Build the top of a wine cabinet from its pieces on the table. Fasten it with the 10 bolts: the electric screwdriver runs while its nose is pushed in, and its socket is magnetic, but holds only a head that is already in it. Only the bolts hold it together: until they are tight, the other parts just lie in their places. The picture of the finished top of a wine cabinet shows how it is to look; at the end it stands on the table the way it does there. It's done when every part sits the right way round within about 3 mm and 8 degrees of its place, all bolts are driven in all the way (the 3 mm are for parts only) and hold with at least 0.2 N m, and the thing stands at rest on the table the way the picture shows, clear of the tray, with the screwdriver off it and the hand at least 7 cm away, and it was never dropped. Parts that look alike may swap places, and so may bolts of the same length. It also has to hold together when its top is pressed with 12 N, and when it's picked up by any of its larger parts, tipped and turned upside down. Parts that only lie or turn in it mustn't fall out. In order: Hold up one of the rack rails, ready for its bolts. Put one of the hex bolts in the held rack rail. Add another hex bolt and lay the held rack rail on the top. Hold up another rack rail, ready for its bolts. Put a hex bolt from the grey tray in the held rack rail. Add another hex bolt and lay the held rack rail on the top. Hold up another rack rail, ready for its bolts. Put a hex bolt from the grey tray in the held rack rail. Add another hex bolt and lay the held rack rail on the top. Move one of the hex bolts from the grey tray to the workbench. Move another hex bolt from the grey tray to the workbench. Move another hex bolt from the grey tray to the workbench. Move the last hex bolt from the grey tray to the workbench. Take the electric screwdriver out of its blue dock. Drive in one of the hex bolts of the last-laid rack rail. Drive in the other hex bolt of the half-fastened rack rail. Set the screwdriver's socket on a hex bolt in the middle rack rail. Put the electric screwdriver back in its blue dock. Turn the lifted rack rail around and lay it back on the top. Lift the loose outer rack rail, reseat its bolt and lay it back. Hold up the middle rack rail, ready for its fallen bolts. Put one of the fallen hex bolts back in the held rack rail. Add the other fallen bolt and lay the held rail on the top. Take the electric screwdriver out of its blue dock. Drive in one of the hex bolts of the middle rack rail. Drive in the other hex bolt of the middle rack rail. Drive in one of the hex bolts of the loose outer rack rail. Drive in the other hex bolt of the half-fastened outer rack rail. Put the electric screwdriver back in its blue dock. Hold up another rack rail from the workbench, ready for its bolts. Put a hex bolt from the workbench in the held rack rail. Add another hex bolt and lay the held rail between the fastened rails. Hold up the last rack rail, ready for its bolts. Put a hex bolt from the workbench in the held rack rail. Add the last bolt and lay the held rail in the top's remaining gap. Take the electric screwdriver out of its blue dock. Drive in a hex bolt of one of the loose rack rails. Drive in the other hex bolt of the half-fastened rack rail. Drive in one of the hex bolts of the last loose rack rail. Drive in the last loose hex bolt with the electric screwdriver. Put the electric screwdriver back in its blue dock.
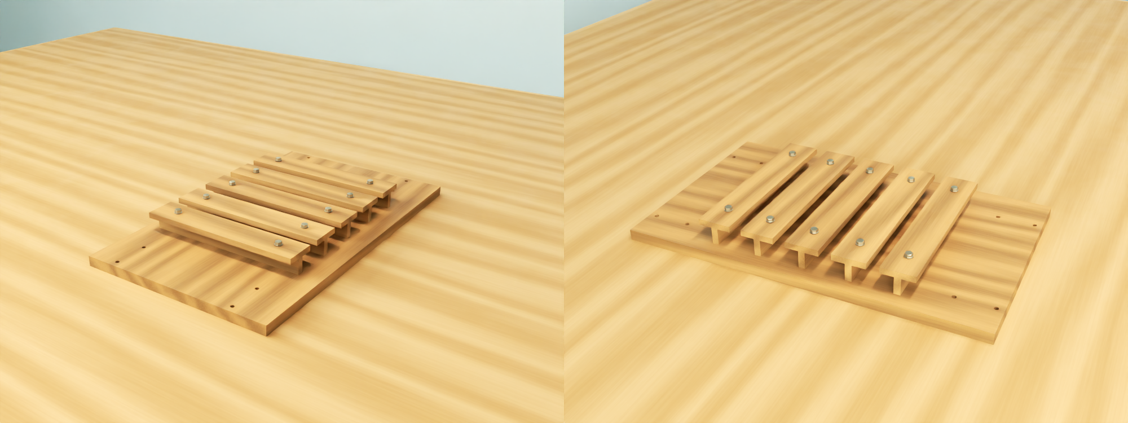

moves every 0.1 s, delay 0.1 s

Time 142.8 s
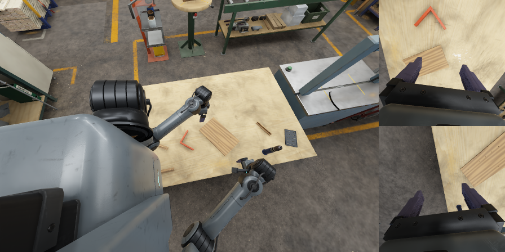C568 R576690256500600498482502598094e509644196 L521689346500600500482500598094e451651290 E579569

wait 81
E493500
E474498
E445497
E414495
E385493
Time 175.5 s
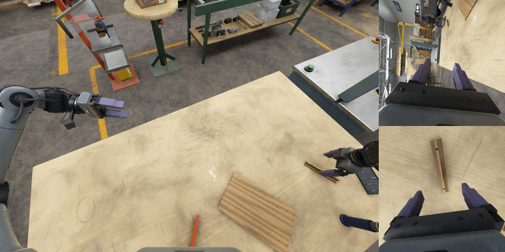C564 R665665273502600501442502419094e646573205 L441601316597525499475597498054e366593240 E500564

R501528497
R501521499500501500460
R501513500500501500467
R500507500
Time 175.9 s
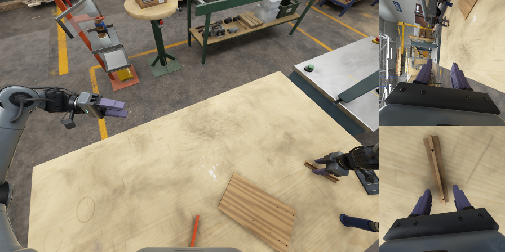C564 R666675272502600501441502419038e646571209 L441601316597525499475597498046e366593240 E500564

R500503500
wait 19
R500500500500500500466
hold
hold
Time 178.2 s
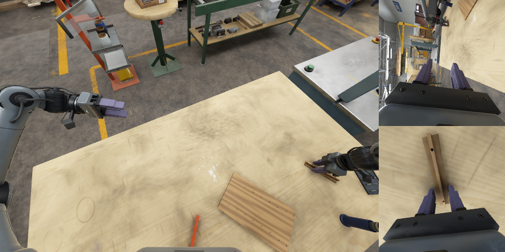C564 R666676272502600501441502419034e646571209 L441601316597525499475597498046e366593240 E500564

hold
hold
hold
hold
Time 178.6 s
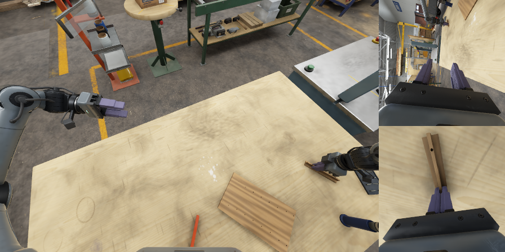C564 R666676272502600501441502419005e646571209 L441601316597525499475597498046e366593240 E500564

hold
hold
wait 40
R500499500 L502501500
R501497500 L505501498502501499500
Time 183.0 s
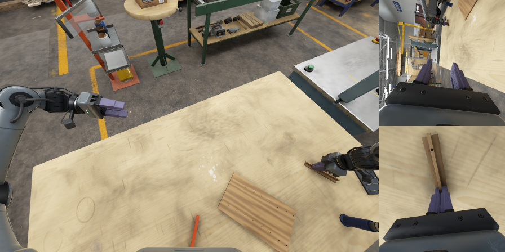C564 R666675272502600501441502419005e646571209 L441601316597525499475597498046e366594240 E500564

R501491500 L512503496505502499500e499503495
R500482499 L521505495509502498500
R498473500 L529506493512503497500
R496465500501499502500 L535507491514503496500
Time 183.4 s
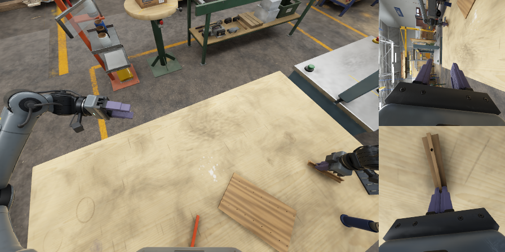C564 R666667272502600502441502419005e646574205 L450603313598522498478597511046e366597238 E500564

R492465501501499504500 L535507491514503496500
R485474501501499506500e500494495 L530507492512503497500
R479481503502499508500e501488495 L526505493511503497500
R472485505504499510500e501492492 L527506493511503497500
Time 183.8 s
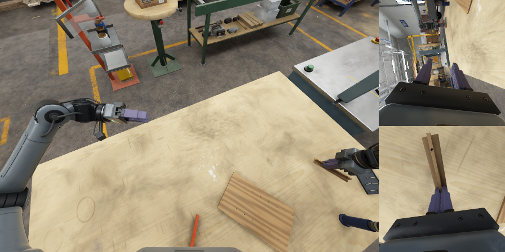C564 R660658275493600505443500418005e648575203 L464608310599517499484594531046e370605236 E500564

R461486504506498515500 L533508490512503497500
R453483504507497519500 L536507490515503497500
R448483506507497520500 L537509490515504496500
R447484507508497520500 L538509490515504496500
